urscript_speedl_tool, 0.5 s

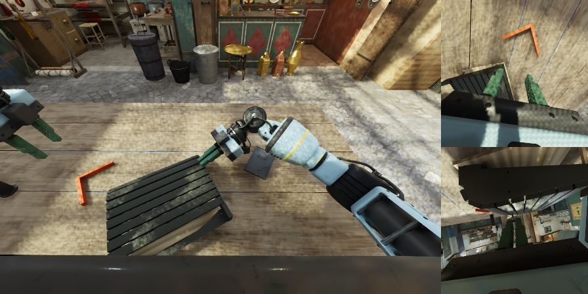R -56 396 272, -78 46 -42, 47 -1 -88, 6. L -437 281 240, 0 100 0, -6 0 100, 46. Base. Head 0 50. Camera 537, 0 77 64, 100 0 0

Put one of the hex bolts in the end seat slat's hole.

speedl(in_tool([0.013, -0.020, 0.011, 0.00, 0.00, 0.00]), a=5) # right
rq_move(255) # right
speedl(in_tool([0.000, 0.000, 0.000, 0.00, 0.00, 0.00]), a=5) # left
rq_move(149) # left
set_base([0.000, 0.000, 0.000])
set_head([0.00, 0.00])
